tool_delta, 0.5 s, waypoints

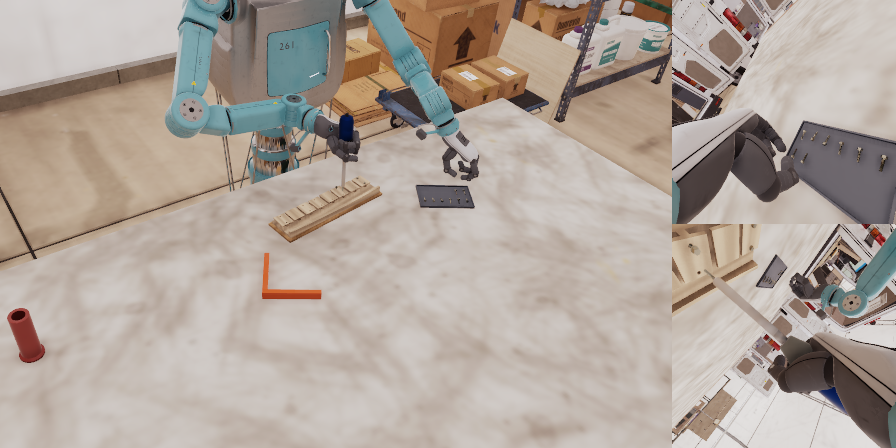R 90 881 1324, 26 5 -96, 96 1 27, 0, tips 37 63 103, 19 34 73, 5 33 72. L 395 1017 1442, 0 100 1, -90 0 44, 3, tips 18 -34 106, 18 -60 108, 6 -44 74. Base. Camera 1060, 4 64 77, 100 -6 0

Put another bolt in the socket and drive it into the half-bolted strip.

R500499506500501500500t498502499i502513483m501511485 L500500500500500500499t500499501i501500500m500500500
